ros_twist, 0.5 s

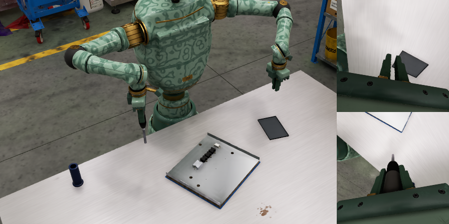R 427 -389 296, 0 2 -100, 86 -51 -1, 29. L 435 326 142, 1 0 -100, 100 -2 1, 10. Base. Camera 1606 -897 1380, -68 36 -64, 51 86 -5

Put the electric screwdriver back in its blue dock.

right_twist: {linear: {x: -0.058, y: -0.216, z: 0.012}, angular: {x: 0.00, y: 0.00, z: 0.00}}
right_gripper: {position: 0.000}
left_twist: {linear: {x: 0.000, y: 0.000, z: 0.000}, angular: {x: 0.00, y: 0.00, z: 0.00}}
left_gripper: {position: 0.010}
cmd_vel: {linear: {x: 0.000, y: 0.000}, angular: {z: 0.000}}
